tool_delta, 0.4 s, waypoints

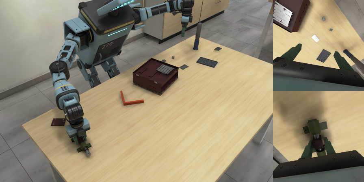R -298 983 820, 0 100 0, 83 0 55, 36. L 339 723 1597, 0 100 0, 28 0 96, 110. Base. Camera 1768, 0 62 78, 100 0 0

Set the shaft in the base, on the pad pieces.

R501500500500500500464 L500500500
